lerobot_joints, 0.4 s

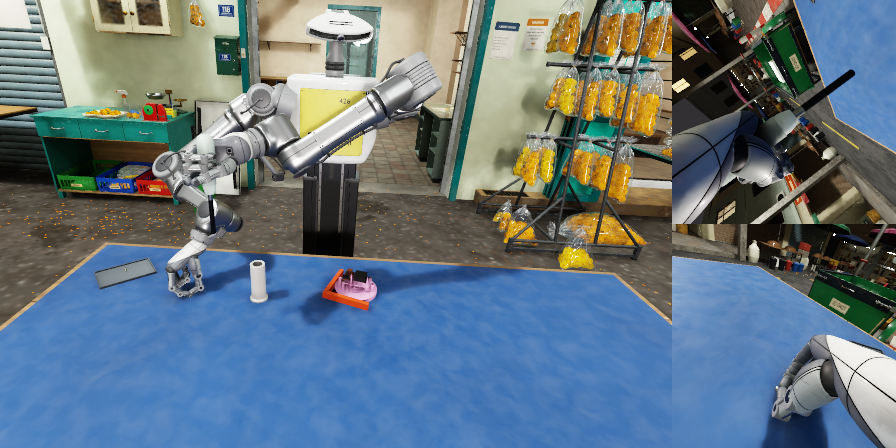R joints 18 54 -50 113 8 -82 124, 576 -356 2, 24 19 -95, 52 -85 -4, 0, tips 19 44 121, 20 57 122, 7 49 68, -11 47 60. L joints 106 21 -109 85 -9 -37 41, 738 -232 393, 99 -9 -11, 11 99 12, 0, tips 19 -52 133, 17 -65 134, 7 -41 78, -10 -37 74. Torso joints 724. Base. Camera 1391 39 628, -90 -1 -43, -3 100 5
{"right_j1.pos": 18.1, "right_j2.pos": 53.9, "right_j3.pos": -49.9, "right_j4.pos": 113.3, "right_j5.pos": 8.3, "right_j6.pos": -82.2, "right_j7.pos": 124.0, "right_grip.pos": 0, "right_thumb_x.pos": 18.7, "right_thumb_y.pos": 44.1, "right_thumb_z.pos": 121.4, "right_index_x.pos": 19.7, "right_index_y.pos": 56.7, "right_index_z.pos": 122.2, "right_middle_x.pos": 7.2, "right_middle_y.pos": 48.5, "right_middle_z.pos": 67.8, "right_ring_x.pos": -10.7, "right_ring_y.pos": 46.8, "right_ring_z.pos": 60.2, "left_j1.pos": 105.9, "left_j2.pos": 21.0, "left_j3.pos": -109.2, "left_j4.pos": 85.1, "left_j5.pos": -8.6, "left_j6.pos": -37.2, "left_j7.pos": 41.3, "left_grip.pos": 0, "left_thumb_x.pos": 18.8, "left_thumb_y.pos": -51.6, "left_thumb_z.pos": 132.8, "left_index_x.pos": 17.0, "left_index_y.pos": -65.4, "left_index_z.pos": 133.9, "left_middle_x.pos": 6.7, "left_middle_y.pos": -41.1, "left_middle_z.pos": 78.3, "left_ring_x.pos": -9.9, "left_ring_y.pos": -37.5, "left_ring_z.pos": 73.7, "t1.pos": 724.2, "forward.pos": 0.0, "left.pos": 0.0, "turn_left.pos": 0.0}

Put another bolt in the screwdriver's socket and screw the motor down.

{"right_j1.pos": 18.1, "right_j2.pos": 54.0, "right_j3.pos": -49.8, "right_j4.pos": 113.5, "right_j5.pos": 8.5, "right_j6.pos": -82.4, "right_j7.pos": 123.9, "right_grip.pos": 0, "right_thumb_x.pos": 18.7, "right_thumb_y.pos": 48.3, "right_thumb_z.pos": 120.0, "right_index_x.pos": 20.2, "right_index_y.pos": 53.1, "right_index_z.pos": 120.8, "right_middle_x.pos": 7.2, "right_middle_y.pos": 47.8, "right_middle_z.pos": 68.5, "right_ring_x.pos": -10.7, "right_ring_y.pos": 46.1, "right_ring_z.pos": 60.5, "left_j1.pos": 106.1, "left_j2.pos": 21.0, "left_j3.pos": -109.2, "left_j4.pos": 85.3, "left_j5.pos": -8.3, "left_j6.pos": -37.1, "left_j7.pos": 41.3, "left_grip.pos": 0, "left_thumb_x.pos": 18.8, "left_thumb_y.pos": -53.2, "left_thumb_z.pos": 131.7, "left_index_x.pos": 17.1, "left_index_y.pos": -63.9, "left_index_z.pos": 133.4, "left_middle_x.pos": 6.6, "left_middle_y.pos": -43.0, "left_middle_z.pos": 75.4, "left_ring_x.pos": -10.2, "left_ring_y.pos": -40.7, "left_ring_z.pos": 67.0, "t1.pos": 724.4, "forward.pos": 0.0, "left.pos": 0.0, "turn_left.pos": 0.0}
